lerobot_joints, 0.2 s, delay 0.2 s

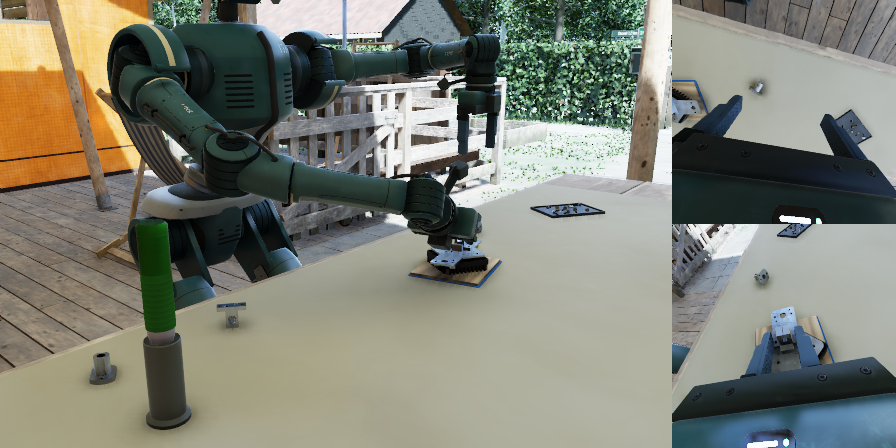R joints 65 7 -76 49 -55 62 -84, 529 105 61, -19 85 -50, 98 22 0, 30. L joints 106 78 -100 109 -85 94 -149, 396 391 183, 0 0 -100, 0 100 0, 110. Torso joints 332. Base. Camera 1084 -836 379, -65 71 -26, 74 67 -1
{"right_j1.pos": 64.7, "right_j2.pos": 7.2, "right_j3.pos": -76.1, "right_j4.pos": 48.7, "right_j5.pos": -54.8, "right_j6.pos": 61.5, "right_j7.pos": -84.0, "right_grip.pos": 28, "left_j1.pos": 105.8, "left_j2.pos": 78.1, "left_j3.pos": -99.7, "left_j4.pos": 109.3, "left_j5.pos": -85.0, "left_j6.pos": 94.4, "left_j7.pos": -148.9, "left_grip.pos": 100, "t1.pos": 332.1, "forward.pos": 0.0, "left.pos": 0.0, "turn_left.pos": 0.0}

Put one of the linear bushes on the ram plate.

{"right_j1.pos": 64.9, "right_j2.pos": 7.4, "right_j3.pos": -76.1, "right_j4.pos": 49.1, "right_j5.pos": -54.7, "right_j6.pos": 61.6, "right_j7.pos": -83.7, "right_grip.pos": 23, "left_j1.pos": 105.8, "left_j2.pos": 78.1, "left_j3.pos": -99.7, "left_j4.pos": 109.3, "left_j5.pos": -85.1, "left_j6.pos": 94.4, "left_j7.pos": -148.9, "left_grip.pos": 100, "t1.pos": 332.2, "forward.pos": 0.2, "left.pos": 0.1, "turn_left.pos": 0.0}
